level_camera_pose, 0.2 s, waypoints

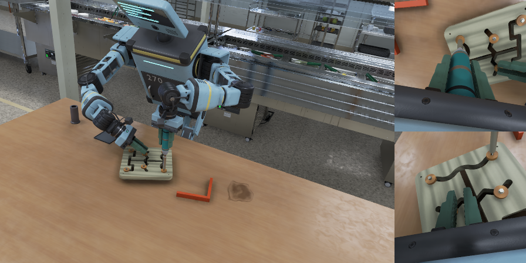R -148 756 1120, 81 58 -7, -9 0 -100, 12. L -54 659 1037, 0 100 -1, -90 0 43, 30. Base. Camera 838, 5 50 87, 99 -11 0
R463689530581558493491500400012 L487665509500600499410500543030 B500500500

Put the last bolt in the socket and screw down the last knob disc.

R465689530581558493491500400010 L487665509500600499410500543001
